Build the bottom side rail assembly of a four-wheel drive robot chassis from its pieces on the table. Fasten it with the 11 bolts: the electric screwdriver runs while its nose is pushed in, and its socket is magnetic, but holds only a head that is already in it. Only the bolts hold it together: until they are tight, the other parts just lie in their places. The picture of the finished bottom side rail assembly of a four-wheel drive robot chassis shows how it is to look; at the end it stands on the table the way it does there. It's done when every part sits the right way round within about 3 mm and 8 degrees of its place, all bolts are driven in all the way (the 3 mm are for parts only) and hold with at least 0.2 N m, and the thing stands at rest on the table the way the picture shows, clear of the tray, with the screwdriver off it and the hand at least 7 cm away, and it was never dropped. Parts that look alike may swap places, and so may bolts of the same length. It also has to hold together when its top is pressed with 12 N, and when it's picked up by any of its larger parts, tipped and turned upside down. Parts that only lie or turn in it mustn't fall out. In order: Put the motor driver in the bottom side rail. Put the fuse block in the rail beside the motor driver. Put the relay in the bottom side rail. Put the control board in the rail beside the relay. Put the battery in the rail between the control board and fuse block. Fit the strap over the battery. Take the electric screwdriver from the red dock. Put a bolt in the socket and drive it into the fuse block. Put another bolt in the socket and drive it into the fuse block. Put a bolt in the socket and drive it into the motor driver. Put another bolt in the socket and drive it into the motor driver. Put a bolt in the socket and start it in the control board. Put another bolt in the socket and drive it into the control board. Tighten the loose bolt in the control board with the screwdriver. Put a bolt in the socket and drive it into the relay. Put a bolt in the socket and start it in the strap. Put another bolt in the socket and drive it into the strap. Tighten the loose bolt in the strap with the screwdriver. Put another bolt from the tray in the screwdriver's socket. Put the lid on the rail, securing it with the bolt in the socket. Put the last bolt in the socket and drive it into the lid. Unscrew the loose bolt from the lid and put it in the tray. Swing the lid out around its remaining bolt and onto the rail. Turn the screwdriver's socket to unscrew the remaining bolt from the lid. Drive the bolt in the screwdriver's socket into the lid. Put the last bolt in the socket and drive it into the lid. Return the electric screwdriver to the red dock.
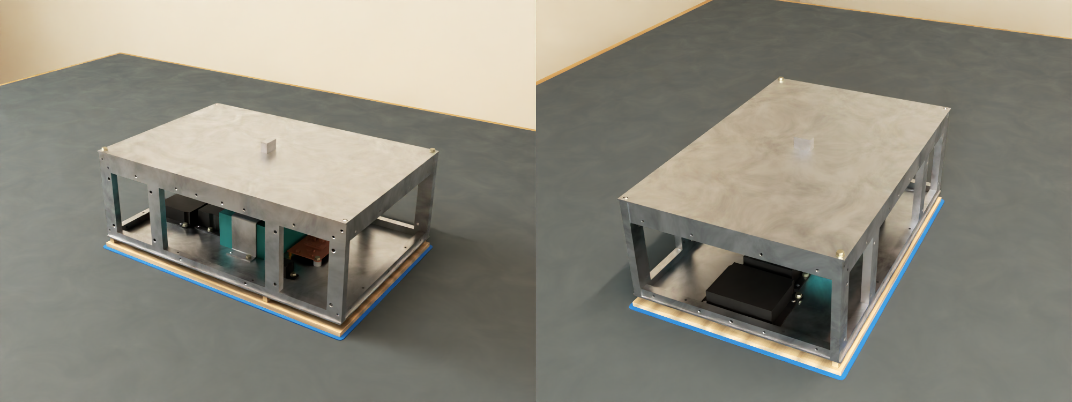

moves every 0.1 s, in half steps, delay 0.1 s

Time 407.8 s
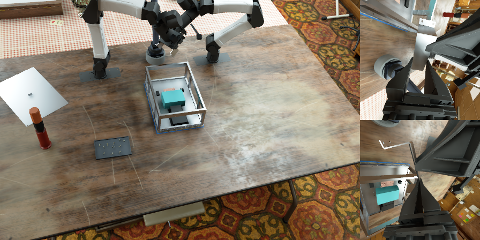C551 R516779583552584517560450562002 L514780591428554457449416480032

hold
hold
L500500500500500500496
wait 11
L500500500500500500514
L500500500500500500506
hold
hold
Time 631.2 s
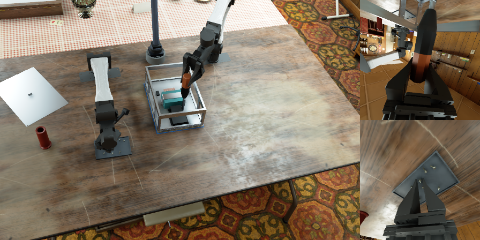C551 R457825475497600501594503466013 L532778522450530419585499448034

R500500500500500500497 L503520508510500498500
L510548521522498496500
R501500498500500500497 L516580539536498491500
L521598551544498489500
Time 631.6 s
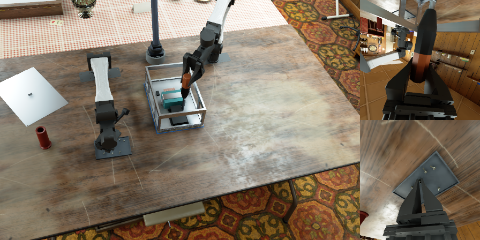C551 R457825475497600502594503466006 L532778522450530419585499448034

L522608558547498486500
L521608560550496485500
hold
R501502503500500500508 L522604558
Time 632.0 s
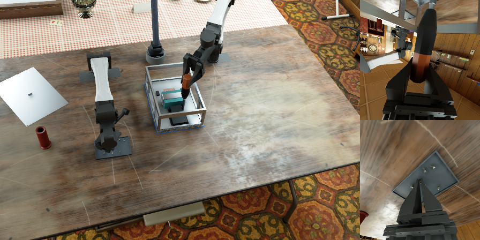C551 R457825474498600501594503466006 L532779522450530418585500448034

hold
L520604557
hold
R500500500
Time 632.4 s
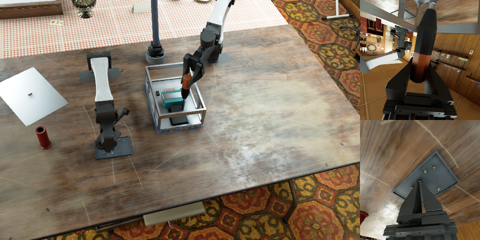C551 R457825475498600501594503466006 L532779522451530418586500448034

L521602560
hold
L521604560
hold
